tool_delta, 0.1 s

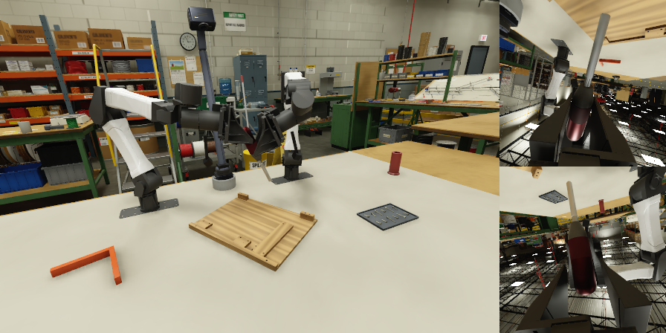R -14 149 680, 97 17 15, -15 1 99, 57. L 12 191 684, -90 41 -15, 17 0 -99, 35. Camera 1161, -2 33 94, 100 5 0

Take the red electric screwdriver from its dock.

R498500500500500500478 L500500500500500500490
